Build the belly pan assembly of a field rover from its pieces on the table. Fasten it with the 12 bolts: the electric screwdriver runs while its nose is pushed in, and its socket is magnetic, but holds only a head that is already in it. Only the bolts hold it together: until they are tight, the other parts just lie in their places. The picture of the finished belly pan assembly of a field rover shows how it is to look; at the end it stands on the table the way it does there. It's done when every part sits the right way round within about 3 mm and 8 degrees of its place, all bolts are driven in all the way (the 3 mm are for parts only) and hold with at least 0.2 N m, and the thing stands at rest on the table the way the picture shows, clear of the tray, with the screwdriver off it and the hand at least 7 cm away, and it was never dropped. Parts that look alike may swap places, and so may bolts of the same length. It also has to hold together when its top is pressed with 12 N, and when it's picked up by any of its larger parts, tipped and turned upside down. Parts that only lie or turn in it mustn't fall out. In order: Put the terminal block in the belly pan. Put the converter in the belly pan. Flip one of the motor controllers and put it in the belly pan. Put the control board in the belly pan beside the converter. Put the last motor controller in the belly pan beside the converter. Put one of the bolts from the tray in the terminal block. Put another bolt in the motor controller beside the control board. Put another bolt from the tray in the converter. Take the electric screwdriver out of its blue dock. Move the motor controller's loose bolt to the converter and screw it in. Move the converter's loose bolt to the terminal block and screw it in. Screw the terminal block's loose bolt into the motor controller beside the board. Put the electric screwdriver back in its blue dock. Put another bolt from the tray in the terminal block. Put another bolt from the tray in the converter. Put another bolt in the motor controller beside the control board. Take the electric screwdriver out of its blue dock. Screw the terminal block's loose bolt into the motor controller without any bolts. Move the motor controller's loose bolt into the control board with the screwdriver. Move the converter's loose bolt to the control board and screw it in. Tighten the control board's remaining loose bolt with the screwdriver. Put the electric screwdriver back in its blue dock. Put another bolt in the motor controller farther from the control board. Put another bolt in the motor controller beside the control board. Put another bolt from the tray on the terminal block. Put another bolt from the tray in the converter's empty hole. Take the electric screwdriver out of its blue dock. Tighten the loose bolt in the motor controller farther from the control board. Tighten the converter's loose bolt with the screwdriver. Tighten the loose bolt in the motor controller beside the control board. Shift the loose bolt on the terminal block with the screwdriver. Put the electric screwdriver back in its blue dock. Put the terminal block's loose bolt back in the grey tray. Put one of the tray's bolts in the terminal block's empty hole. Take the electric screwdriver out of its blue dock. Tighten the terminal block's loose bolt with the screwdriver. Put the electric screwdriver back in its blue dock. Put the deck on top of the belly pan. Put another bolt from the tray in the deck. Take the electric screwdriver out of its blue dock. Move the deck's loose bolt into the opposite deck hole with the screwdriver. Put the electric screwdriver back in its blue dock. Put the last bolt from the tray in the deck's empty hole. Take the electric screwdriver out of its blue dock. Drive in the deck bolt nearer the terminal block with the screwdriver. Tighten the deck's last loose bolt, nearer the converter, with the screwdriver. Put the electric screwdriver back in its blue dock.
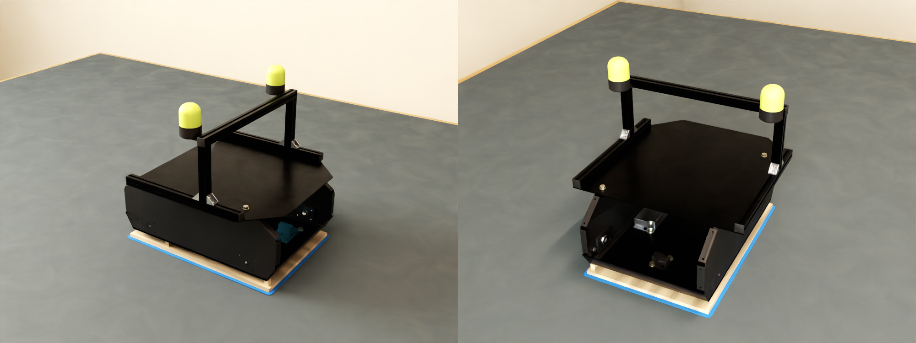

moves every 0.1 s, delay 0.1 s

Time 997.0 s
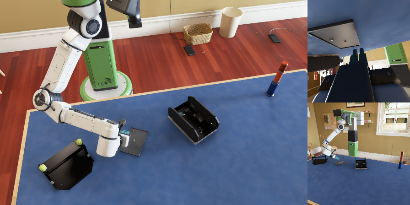C548 R470751422522563575404500528009e389699429

R504515499510500498500
R503509500504500499500
hold
R500500500
